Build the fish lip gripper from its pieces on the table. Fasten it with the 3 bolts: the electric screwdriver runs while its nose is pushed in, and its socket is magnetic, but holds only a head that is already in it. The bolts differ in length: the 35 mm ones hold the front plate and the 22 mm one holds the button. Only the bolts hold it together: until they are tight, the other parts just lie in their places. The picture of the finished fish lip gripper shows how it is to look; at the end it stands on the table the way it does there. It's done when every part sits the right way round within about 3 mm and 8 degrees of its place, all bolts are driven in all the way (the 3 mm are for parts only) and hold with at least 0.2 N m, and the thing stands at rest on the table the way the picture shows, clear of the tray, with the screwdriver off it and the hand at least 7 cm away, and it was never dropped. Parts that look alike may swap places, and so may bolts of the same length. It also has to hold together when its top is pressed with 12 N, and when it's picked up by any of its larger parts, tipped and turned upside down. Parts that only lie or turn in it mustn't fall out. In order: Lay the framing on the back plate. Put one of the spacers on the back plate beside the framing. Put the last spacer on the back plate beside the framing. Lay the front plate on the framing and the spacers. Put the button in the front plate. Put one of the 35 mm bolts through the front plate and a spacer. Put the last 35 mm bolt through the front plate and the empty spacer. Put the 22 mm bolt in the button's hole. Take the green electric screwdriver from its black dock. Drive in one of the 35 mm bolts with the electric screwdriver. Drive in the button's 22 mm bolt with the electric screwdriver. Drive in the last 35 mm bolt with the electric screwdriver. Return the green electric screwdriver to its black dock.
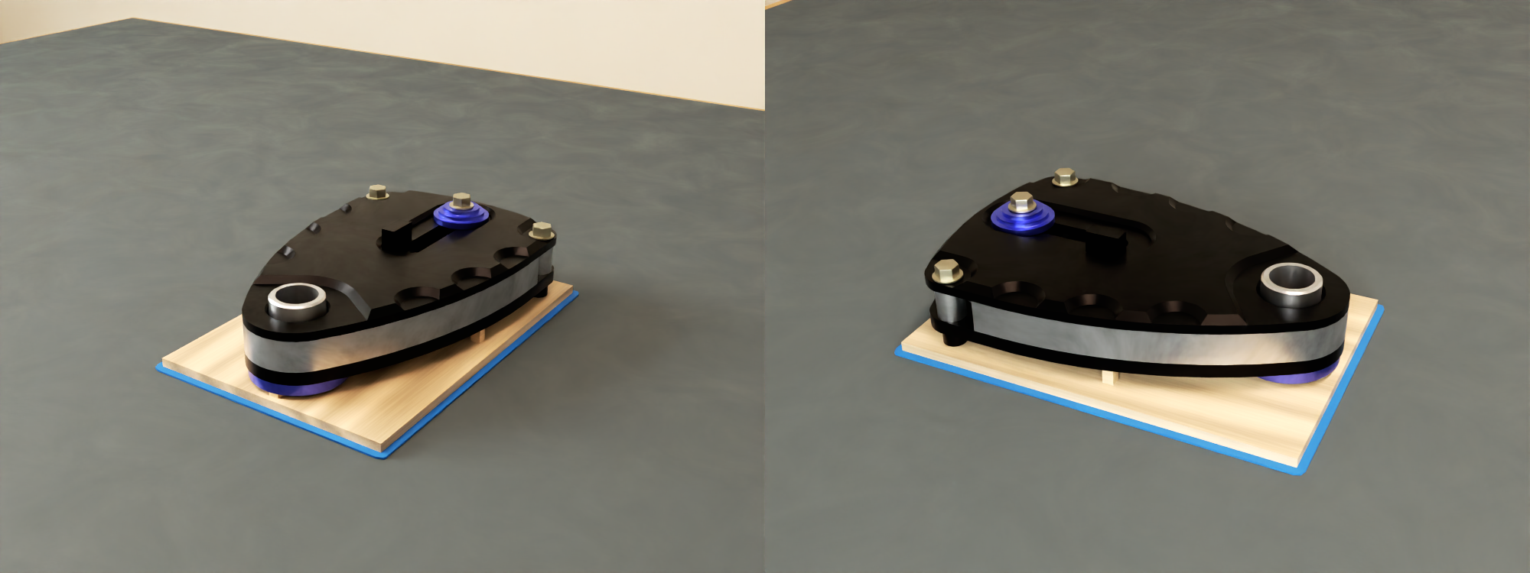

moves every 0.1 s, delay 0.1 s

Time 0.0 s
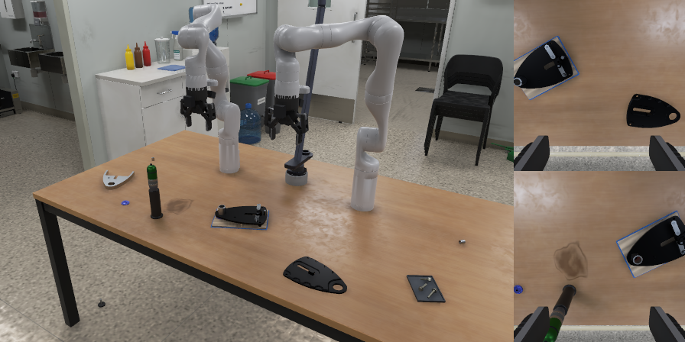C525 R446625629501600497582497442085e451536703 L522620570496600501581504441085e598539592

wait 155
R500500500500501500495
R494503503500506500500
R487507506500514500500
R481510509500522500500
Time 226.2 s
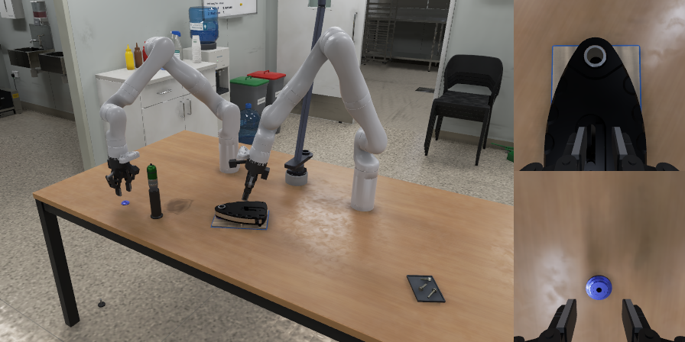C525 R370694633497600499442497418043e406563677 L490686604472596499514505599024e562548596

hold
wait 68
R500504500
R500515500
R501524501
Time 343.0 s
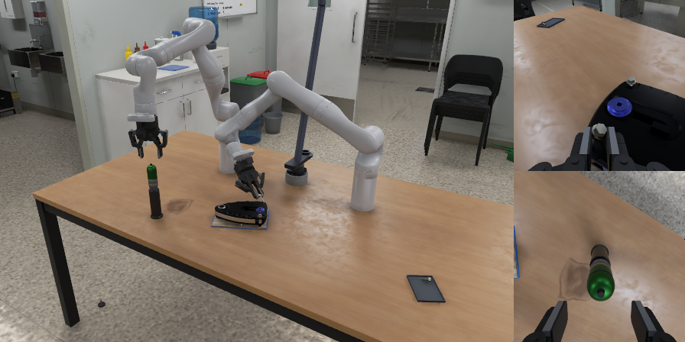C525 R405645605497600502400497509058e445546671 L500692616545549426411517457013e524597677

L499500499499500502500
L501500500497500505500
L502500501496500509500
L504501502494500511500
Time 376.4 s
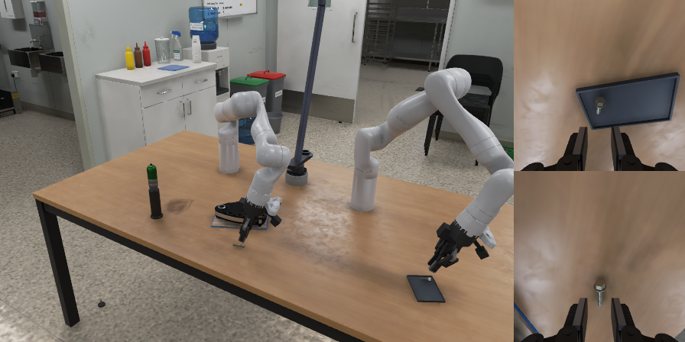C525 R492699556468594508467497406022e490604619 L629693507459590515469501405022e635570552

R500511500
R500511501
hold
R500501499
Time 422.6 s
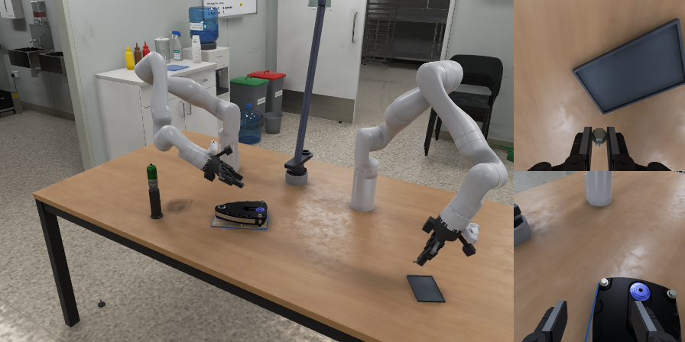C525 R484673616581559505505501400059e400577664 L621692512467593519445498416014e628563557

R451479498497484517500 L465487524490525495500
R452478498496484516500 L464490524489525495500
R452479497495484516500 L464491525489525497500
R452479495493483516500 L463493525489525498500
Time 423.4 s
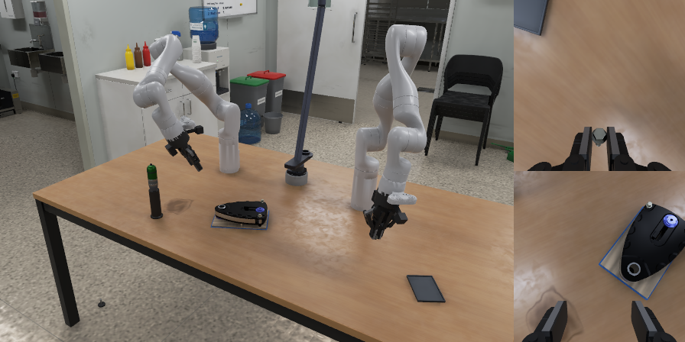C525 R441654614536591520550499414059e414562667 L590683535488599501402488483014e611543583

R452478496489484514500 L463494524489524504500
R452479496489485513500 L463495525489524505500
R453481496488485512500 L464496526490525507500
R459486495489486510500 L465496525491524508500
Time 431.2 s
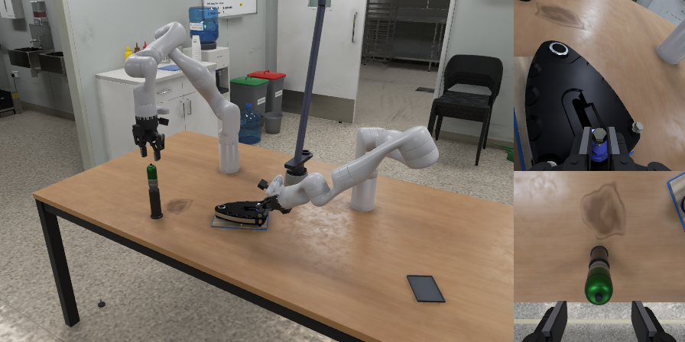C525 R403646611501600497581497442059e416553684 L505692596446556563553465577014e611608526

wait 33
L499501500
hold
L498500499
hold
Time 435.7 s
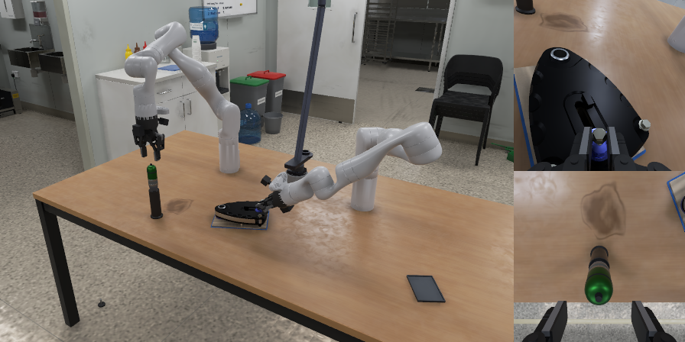C525 R403646611501600497581497442059e416553684 L505693597439559554556483581014e613605527

L502501503490500506500
L501501502492500505500
L500501501495500503500
L500500500
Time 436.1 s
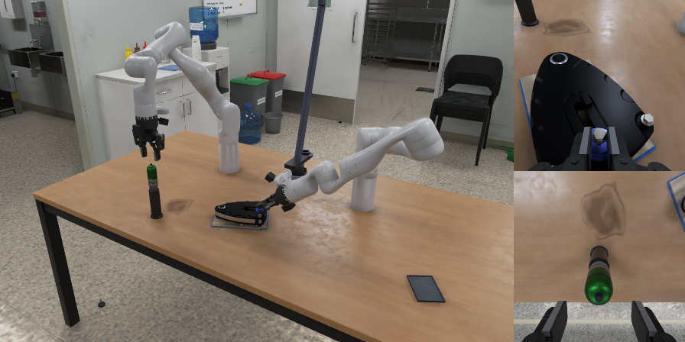C525 R403646611501600497581497442059e416553684 L505693598434560545557500582014e614602528

hold
hold
hold
hold
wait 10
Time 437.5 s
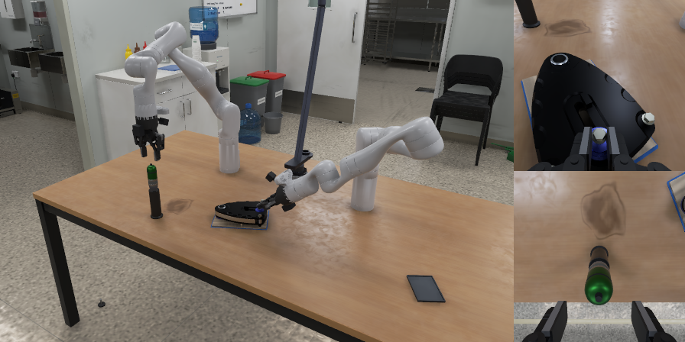C525 R403646611501600497581497442059e416553684 L505693598433560544557502582014e614602528

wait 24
L500500500500500500514
L500500500500500500510
hold
hold
hold
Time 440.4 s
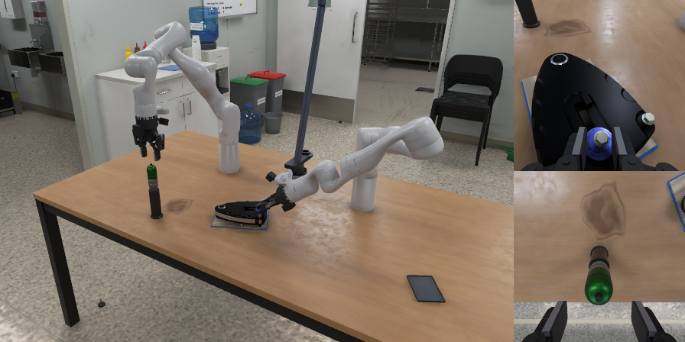C525 R403646611501600497581497442059e416553684 L505693598433560544557502582024e614602528

hold
L500498500
L501494500
L503488499
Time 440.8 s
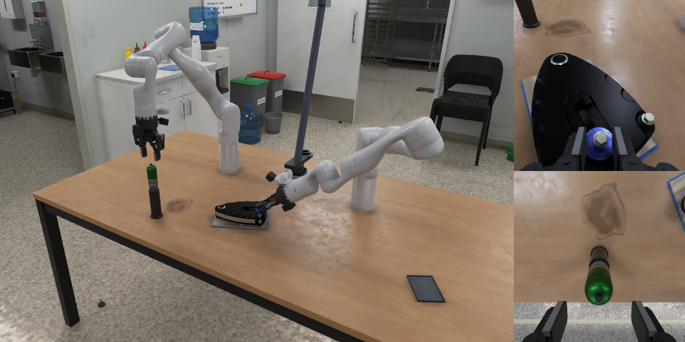C525 R403646611501600497581497442059e416553684 L505693598433560545557502582024e614602528

L506483497
L508481495
L507483494
L505487497
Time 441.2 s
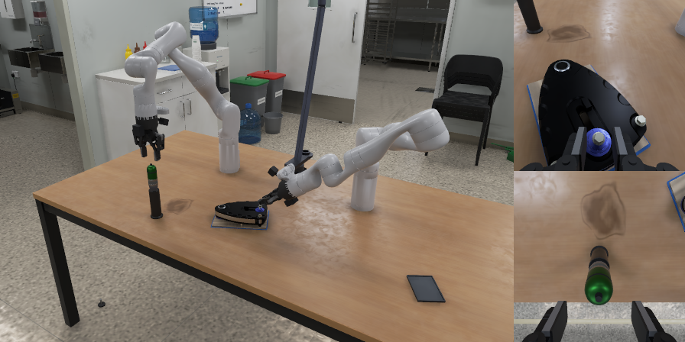C525 R403646611501600497581497442059e416553684 L507688597433560544557503582024e619596531

L502494498
hold
hold
L500500500
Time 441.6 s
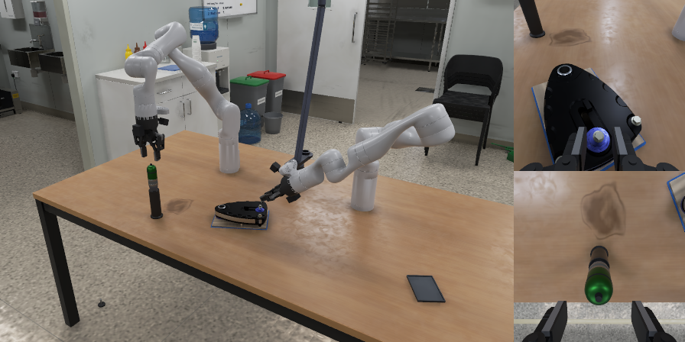C525 R403646611501600497581497442059e416553684 L509683596433560544557502582024e622594532

hold
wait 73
R500504500
R500514500
R500524500
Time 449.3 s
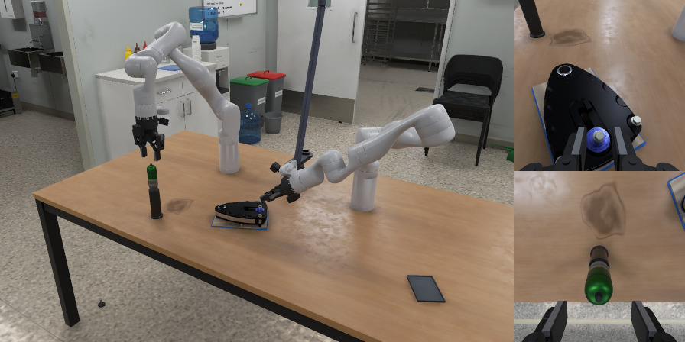C525 R403646611501600497582497442059e416553684 L509683596433560544557502582024e622594532

R500527500
R500526499
R500525499
R500524499
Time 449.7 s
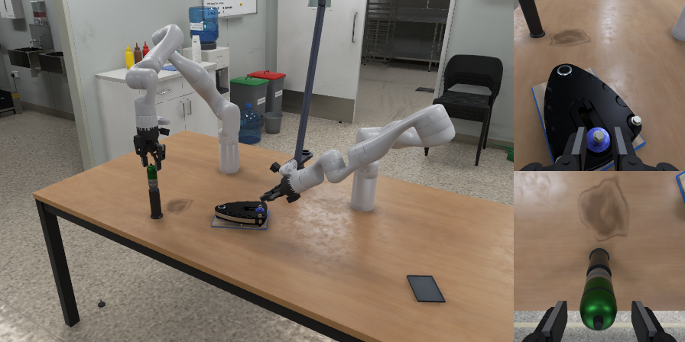C525 R403657611501600497581497442059e413555682 L509683596433560544557502582024e622594532

R500523500
R500518501
R500509501
R500502500
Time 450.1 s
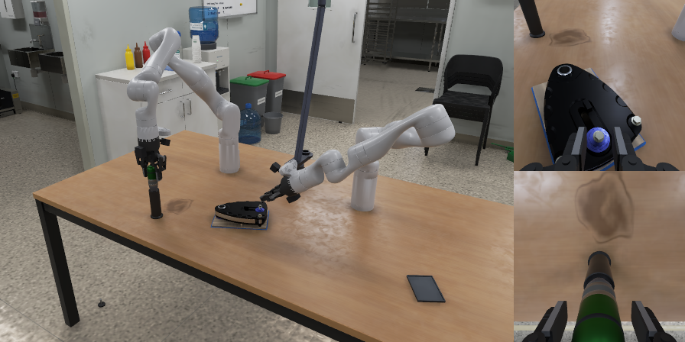C525 R403667611501600497581497442059e411558680 L509683596433560544557502582024e622594532

R500500500
R500500500500500500460
R500500500500500500460
R500500500500500500460
R500500500500500500460
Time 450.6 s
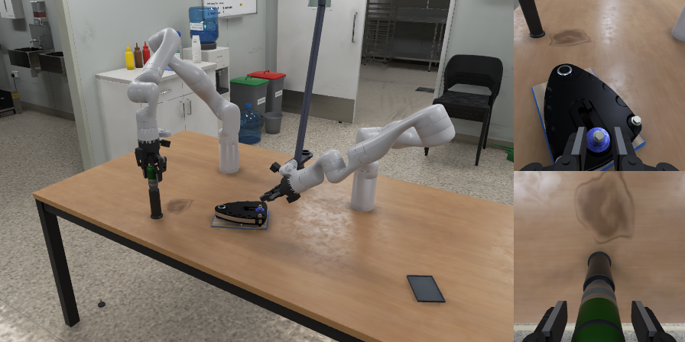C525 R403667611501600497582497442057e411558680 L509683596433560544557502582024e622594532

R501500500500500500464
hold
hold
hold
hold
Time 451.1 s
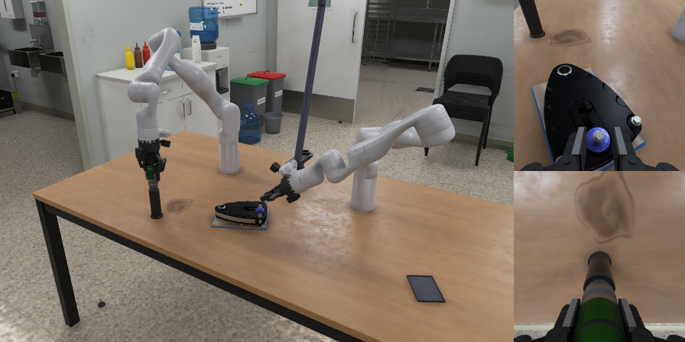C525 R403667611501600497581498442035e411558680 L509683596433560544557502582024e622594532

hold
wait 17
R500491500 L506497497498500497500
R499477500 L514494492494500492500
R499463499 L523490485490500487500
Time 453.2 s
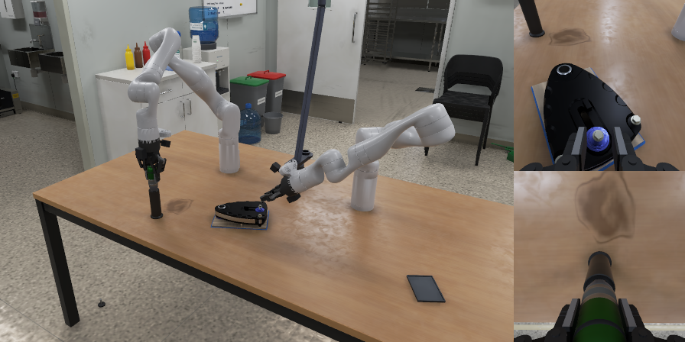C525 R403666611501600497582498442035e411558680 L510683595434561544557502582024e622592533

R498457498 L529487481488500483500
R499456500 L533484476486500480500
R500454500 L537484474485500479500
R501454500 L539484472484500478500
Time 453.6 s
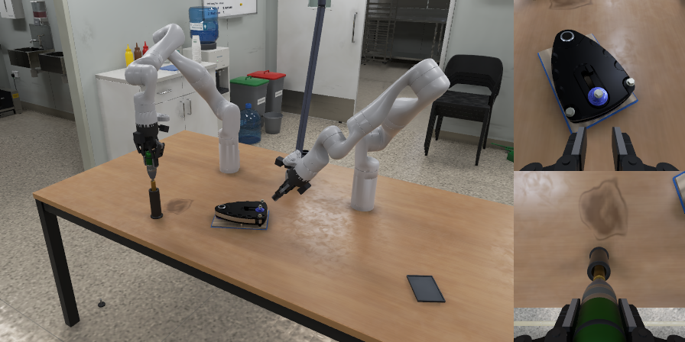C525 R403650611501600497582497442035e415554683 L522678587451581532557503582024e619563554

R503457499 L541484472484501477500
R509467498 L539483474485501477500
R520481495 L537484476486500479500
R532494492500500501500 L531486480487500482500
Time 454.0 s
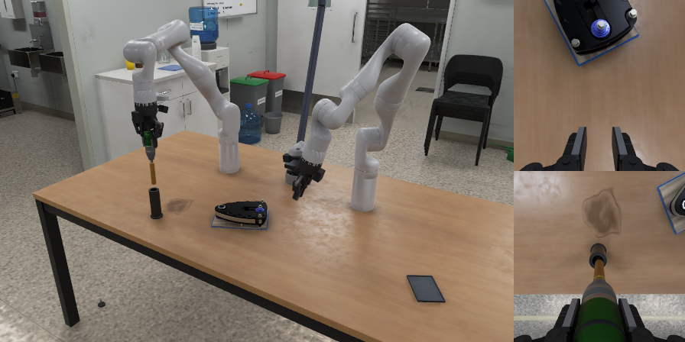C525 R405633611501600497581497442035e419551685 L538670575479597511559504581024e612544581

R543502491 L523490485490500486500
R550507489 L514494491494500491500
R552508488 L507497496
R550507487
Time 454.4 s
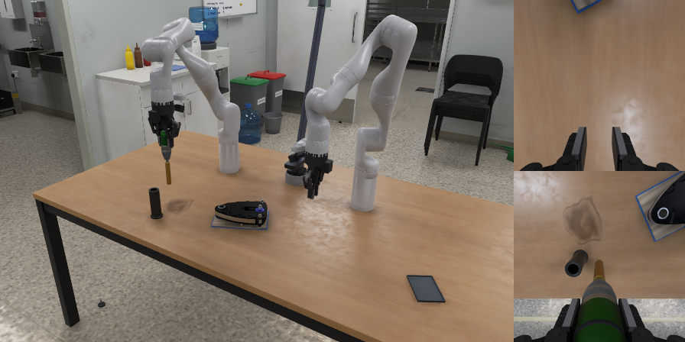C525 R422633607500600497581498442035e426548682 L549665569498600497559503581024e607539592

R550506488
R551506488
R551507488
R551507488
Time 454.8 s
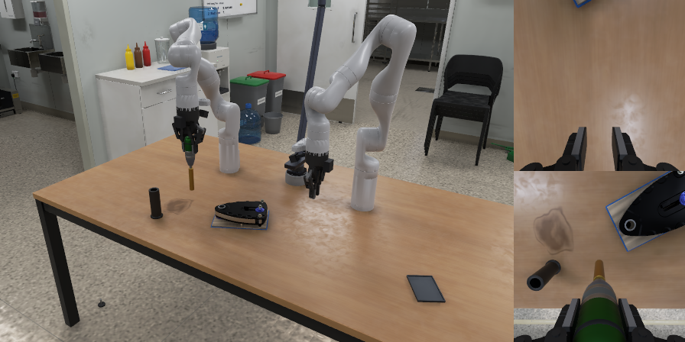C525 R444636601500600497581498442035e433548675 L549665569499600497559503580024e607539592

R551508488
R551507488
R551506488
R552506488
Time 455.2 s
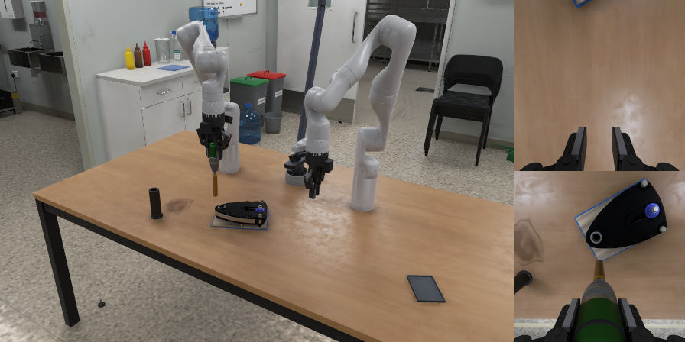C525 R465639596500600497581498442035e440550666 L549665569499600497559503580024e607539592

R552506487
R548508487
R543509490
R536511493
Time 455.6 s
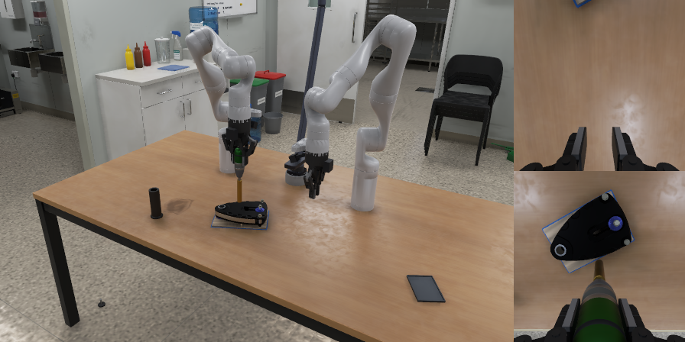C525 R487643590500600497581498442035e450555655 L549665569499600497559503580024e607539592

R528510493499500499500
R518513495
R511516496
R506515499
